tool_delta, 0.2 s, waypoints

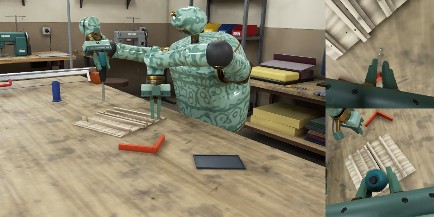R -247 213 1421, 35 80 -49, -82 0 -58, 29. L -21 371 1252, 2 98 -21, 100 0 9, 12. Base. Camera 439, 0 26 96, 100 -2 0

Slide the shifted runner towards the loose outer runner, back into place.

R501500499500500500472 L500500500 B500488500
